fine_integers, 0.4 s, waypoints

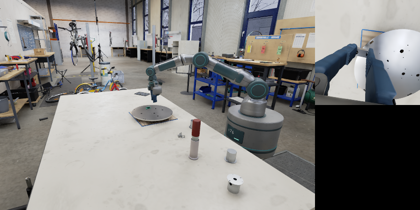R 544 -503 76, -12 -2 -99, 10 99 -3, 29. Base. Camera 1074 786 530, -37 -87 -33, -92 39 1
54397,-50322,7626,-1554,-30195,404,2864,0,0,0

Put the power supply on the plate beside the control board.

56072,-47615,7661,5955,-29580,-175,2223,0,0,0
